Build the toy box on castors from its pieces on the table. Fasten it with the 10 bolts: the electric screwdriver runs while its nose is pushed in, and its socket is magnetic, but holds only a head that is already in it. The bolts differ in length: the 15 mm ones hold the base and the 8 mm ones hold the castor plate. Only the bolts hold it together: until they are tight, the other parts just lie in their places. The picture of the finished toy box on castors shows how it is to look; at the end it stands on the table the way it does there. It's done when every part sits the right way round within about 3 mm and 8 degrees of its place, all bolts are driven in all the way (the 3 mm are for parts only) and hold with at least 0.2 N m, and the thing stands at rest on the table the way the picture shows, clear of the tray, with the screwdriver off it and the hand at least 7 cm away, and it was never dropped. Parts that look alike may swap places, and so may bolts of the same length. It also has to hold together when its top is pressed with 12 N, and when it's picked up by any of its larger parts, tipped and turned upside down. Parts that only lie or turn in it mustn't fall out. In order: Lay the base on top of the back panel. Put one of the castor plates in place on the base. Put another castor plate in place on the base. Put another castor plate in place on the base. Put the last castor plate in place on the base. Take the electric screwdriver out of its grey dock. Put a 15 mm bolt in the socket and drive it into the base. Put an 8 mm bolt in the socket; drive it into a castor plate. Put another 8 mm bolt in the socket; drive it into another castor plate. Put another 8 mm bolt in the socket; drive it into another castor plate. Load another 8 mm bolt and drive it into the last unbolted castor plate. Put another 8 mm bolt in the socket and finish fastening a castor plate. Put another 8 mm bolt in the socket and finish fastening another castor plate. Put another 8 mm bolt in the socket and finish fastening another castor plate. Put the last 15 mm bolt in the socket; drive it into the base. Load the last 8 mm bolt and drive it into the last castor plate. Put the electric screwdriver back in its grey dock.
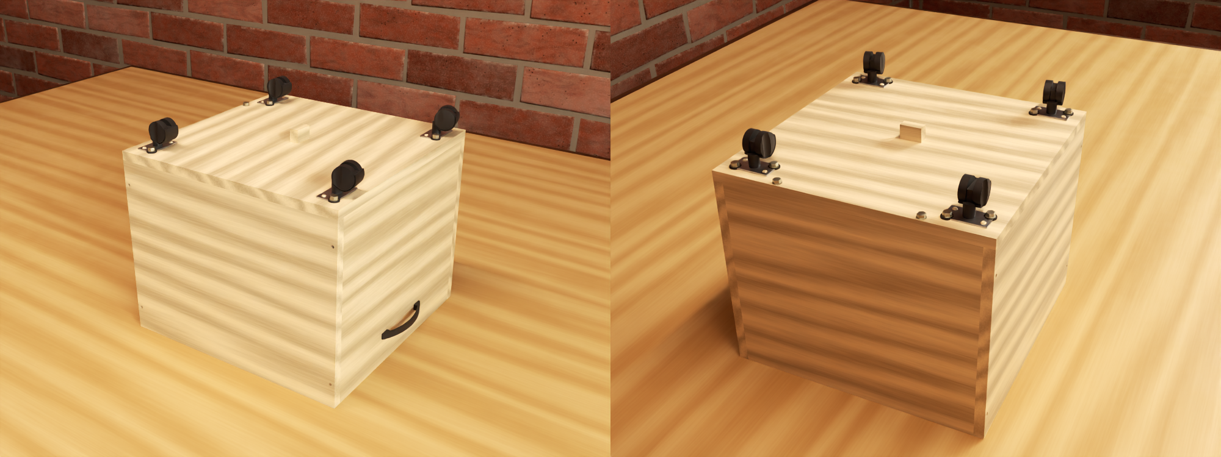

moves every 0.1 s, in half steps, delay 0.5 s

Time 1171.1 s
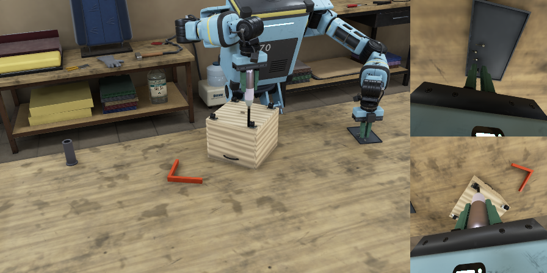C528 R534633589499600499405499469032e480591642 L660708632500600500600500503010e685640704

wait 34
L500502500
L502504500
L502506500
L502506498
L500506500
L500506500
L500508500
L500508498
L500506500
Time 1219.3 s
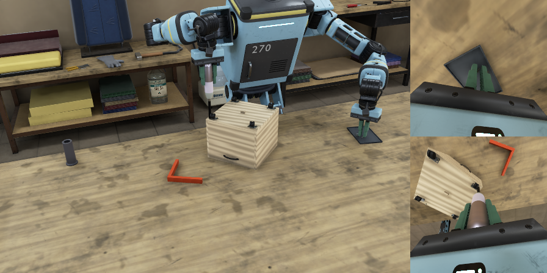C528 R498633609499600500405500468032e447597663 L658708634499600499419500559009e685642706

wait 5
L500502500500508500500
L500500502502522500500
L498500502502532500500
L497500503500536500500
L497502503500532500500
L500500500500522500500
L500500498500512500500
L500500498500506500500
L498500500500504500500
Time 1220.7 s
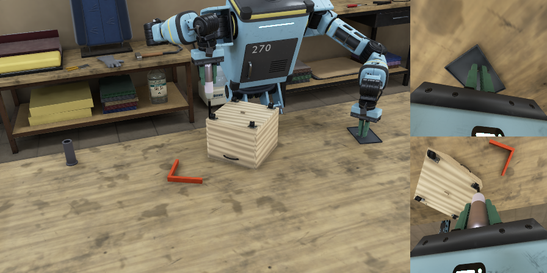C528 R498633609499600500405500468032e447597663 L658708634499600500431499572009e686642705

hold
hold
hold
hold
hold
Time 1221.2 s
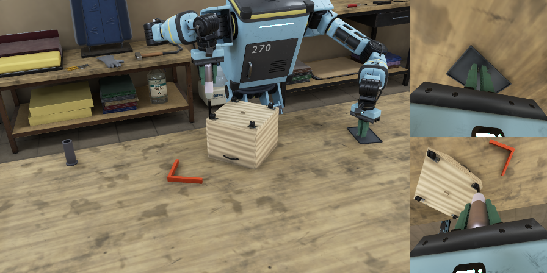C528 R498633609500600500405500468032e447597663 L658708634499600500443500582009e686641705

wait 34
L500502500
L500504498
L500506498
L500508500
L502508500
L502508500
L500506500
L498508500
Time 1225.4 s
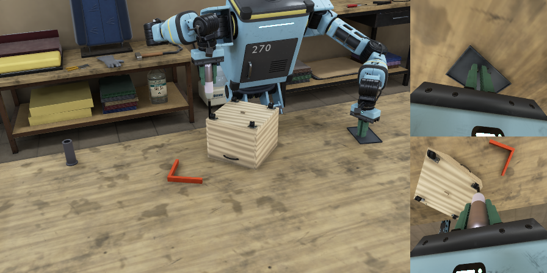C528 R498633609499600500405500468032e447597663 L658709634499600500443500582009e686641705

hold
L500506500
L500504500
L500504500
L500502500500500500503
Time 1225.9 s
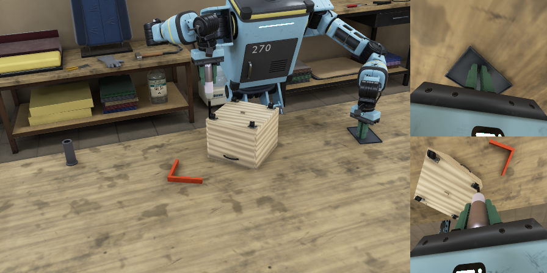C528 R498633609499600500405500468032e447597663 L658710635499600500443500582009e685642705

L500504500500500500503
L500504500500500500495
hold
hold
hold
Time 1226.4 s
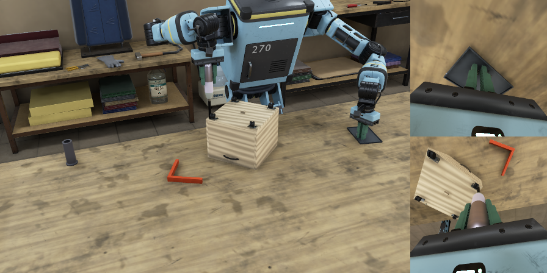C528 R498633609500600500405500468032e447597663 L658711635500600500443500582009e685643705

hold
L502504500
L504504501
hold
L507504503
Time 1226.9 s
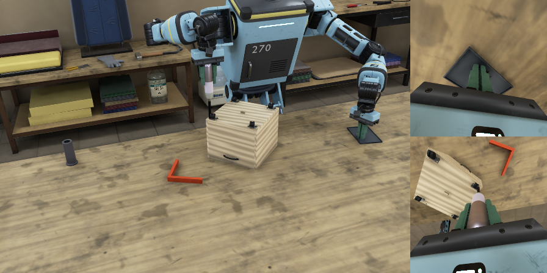C528 R498633609500600500405500468032e447597663 L658711635500600500443500582003e685643706

hold
hold
L502502500500500500495
hold
hold
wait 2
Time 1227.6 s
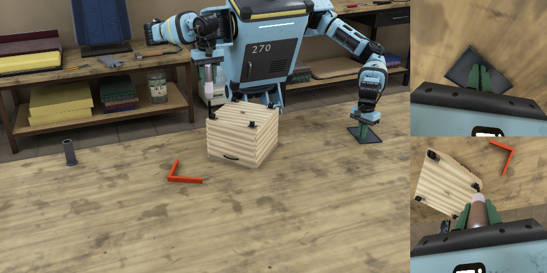C528 R498633609500600500405500468032e447597663 L658711635499600500443500582004e685643706

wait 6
R500504500 L500486500
R500502502 L498468498500498502500
R500502502500498500500 L478458494496476511500e509484502
R500502500500494498500 L455460491495450524500
R500502500 L441460490495430534500
R500502500 L431462492497420542500
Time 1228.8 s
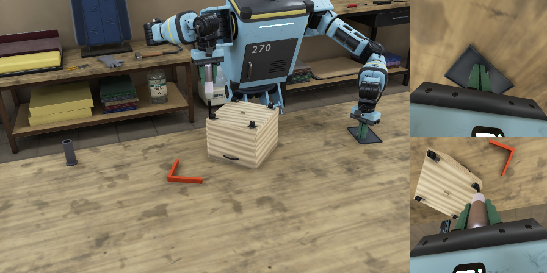C528 R498633609500600500405500468032e447597663 L659711635499600500443500582002e686642706

R500500500500498500500 L425460491502416547500
R498498500 L422458490508416549500
R498496500 L422456490517418552500e497524515
R498494500 L425456491522422555500
R498490500 L425458493527426558500
